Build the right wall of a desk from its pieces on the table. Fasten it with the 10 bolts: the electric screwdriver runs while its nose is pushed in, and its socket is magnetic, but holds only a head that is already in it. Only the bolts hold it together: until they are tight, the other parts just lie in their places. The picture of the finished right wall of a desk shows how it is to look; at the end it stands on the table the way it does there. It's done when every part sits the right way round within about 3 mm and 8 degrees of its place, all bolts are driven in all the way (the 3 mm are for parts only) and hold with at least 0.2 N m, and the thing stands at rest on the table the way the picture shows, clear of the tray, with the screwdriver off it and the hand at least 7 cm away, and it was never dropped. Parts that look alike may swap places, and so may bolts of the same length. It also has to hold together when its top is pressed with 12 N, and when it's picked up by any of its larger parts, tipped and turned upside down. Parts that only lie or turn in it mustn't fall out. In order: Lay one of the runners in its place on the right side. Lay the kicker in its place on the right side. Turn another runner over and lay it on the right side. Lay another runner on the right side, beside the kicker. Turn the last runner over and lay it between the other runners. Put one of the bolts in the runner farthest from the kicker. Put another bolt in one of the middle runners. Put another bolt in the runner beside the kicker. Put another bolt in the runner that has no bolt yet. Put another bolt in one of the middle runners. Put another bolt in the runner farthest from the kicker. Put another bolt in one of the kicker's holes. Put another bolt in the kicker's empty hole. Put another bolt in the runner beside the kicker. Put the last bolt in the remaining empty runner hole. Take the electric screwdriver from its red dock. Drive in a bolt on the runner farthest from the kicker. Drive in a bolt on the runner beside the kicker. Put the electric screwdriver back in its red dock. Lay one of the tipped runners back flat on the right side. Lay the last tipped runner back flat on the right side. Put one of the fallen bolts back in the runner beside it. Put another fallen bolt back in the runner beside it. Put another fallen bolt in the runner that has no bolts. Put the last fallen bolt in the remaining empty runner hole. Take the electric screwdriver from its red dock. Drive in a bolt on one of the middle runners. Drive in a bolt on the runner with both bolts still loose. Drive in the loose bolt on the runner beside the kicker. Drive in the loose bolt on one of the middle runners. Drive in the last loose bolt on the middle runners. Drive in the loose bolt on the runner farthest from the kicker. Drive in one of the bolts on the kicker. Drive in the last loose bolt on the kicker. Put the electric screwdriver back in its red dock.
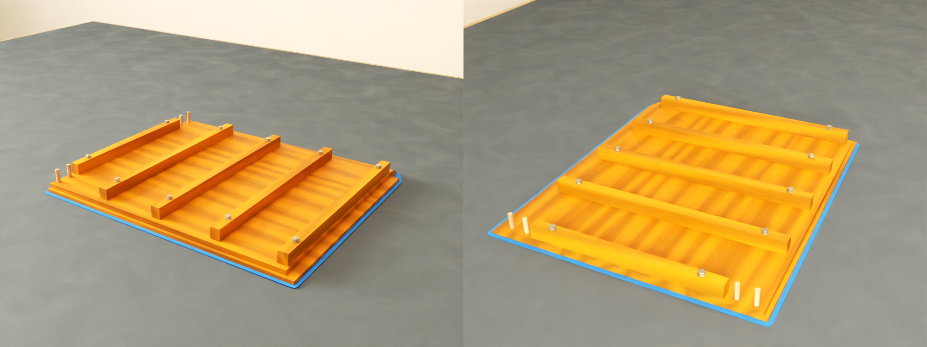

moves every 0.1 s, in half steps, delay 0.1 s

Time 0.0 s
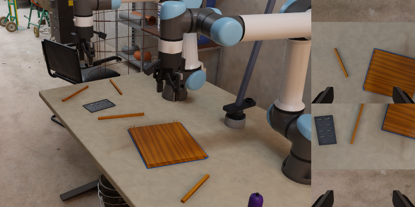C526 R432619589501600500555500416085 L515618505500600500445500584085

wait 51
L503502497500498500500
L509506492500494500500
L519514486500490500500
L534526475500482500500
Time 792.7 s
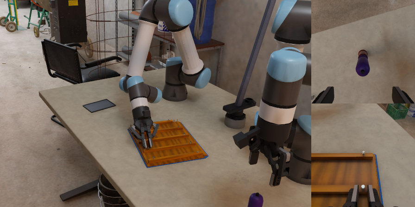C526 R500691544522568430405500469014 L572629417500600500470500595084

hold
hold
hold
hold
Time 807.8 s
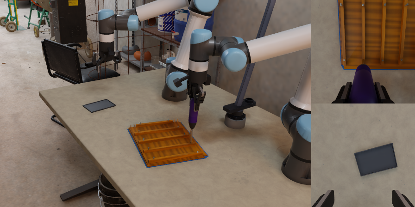C526 R445652658500600500408500461084 L546649554500600501470499595036

L501506499
hold
L501508499
hold
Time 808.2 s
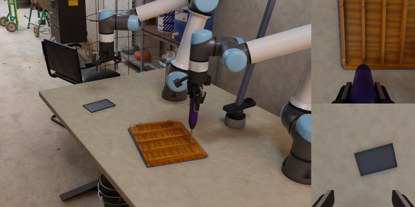C526 R445652658500600500408500461084 L546649554500600501470499595036

hold
hold
hold
L500508500
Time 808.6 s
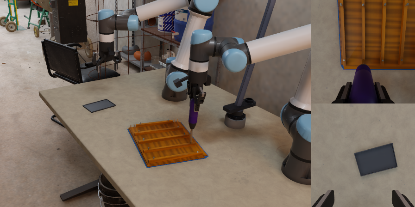C526 R445652658500600500408500461084 L546650554500600501470499595036

hold
hold
hold
hold
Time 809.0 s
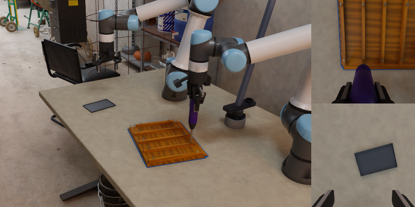C526 R445652658500600500408500461084 L546650554500600501470499595036

L503508500
hold
hold
hold
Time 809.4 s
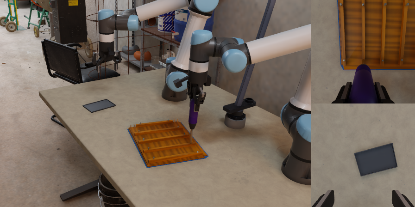C526 R445652658500600500408500461084 L546650554500600501470499595036

L500508500
hold
hold
hold
